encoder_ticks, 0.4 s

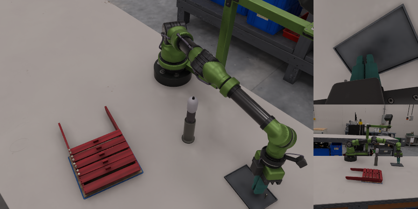R joints -60 72 44 42 -81 87 100, 200 591 30, 20 7 -98, -54 -83 -17, 6. Camera 744 731 910, -45 -51 -73, -75 67 0
1360,2866,2551,2525,1131,3039,3188,6

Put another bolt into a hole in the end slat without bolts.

1490,2774,2579,2694,1134,3050,3101,0
